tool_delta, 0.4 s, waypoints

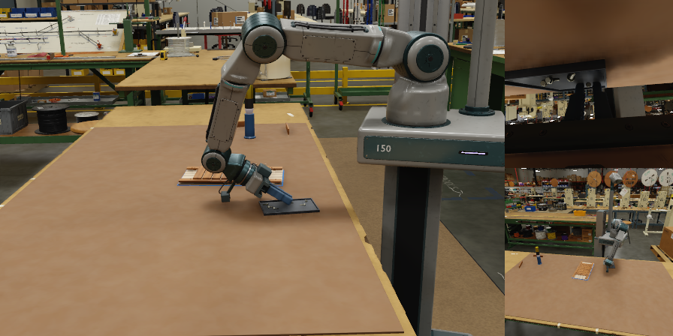R 84 529 1490, 84 55 2, -2 0 100, 11. Base. Camera 547, -1 28 96, 100 2 0

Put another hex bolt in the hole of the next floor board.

R501500500500500500489 B500500500
